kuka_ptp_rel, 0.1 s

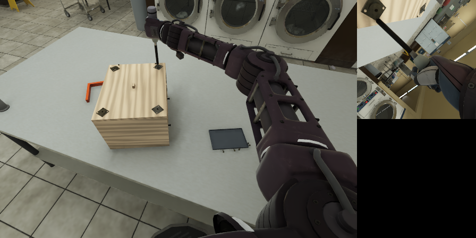R joints 82 40 -82 66 18 -20 -26, 769 -259 333, 86 -50 -8, 49 86 -13, 0, tips 29 53 86, 16 30 59, 4 29 59, -7 25 55, -18 25 54. Torso joints 661. Base. Head -26 51. Camera 120 -36 616, 56 -27 -78, -44 -90 0

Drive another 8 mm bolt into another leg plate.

PTP_REL {A1 -0.05, A2 -0.12, A3 0.01, A4 -0.25, A5 -0.03, A6 0.14, A7 -0.01}
SET_index({index_x 1.0, index_y 0.0, index_z 0.0})
